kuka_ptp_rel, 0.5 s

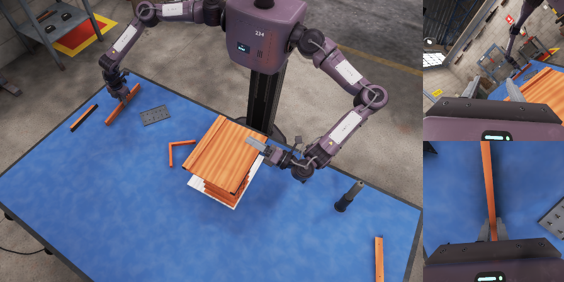R joints 86 66 -121 58 -58 16 80, 450 -587 26, 0 0 -100, -13 99 0, 13. L joints 46 71 -64 91 5 73 25, 503 202 331, 3 -99 17, -63 -15 -76, 58. Torso joints 728. Base. Camera 1051 432 1186, -46 -33 -83, -55 84 -4

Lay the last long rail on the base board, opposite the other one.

R: PTP_REL {A1 1.80, A2 1.19, A3 0.32, A4 1.47, A5 -1.81, A6 -0.92, A7 -0.48}
R: GRIP(0.0)
L: PTP_REL {A1 2.08, A2 -0.05, A3 -1.57, A4 0.51, A5 -1.58, A6 -0.51, A7 -1.51}
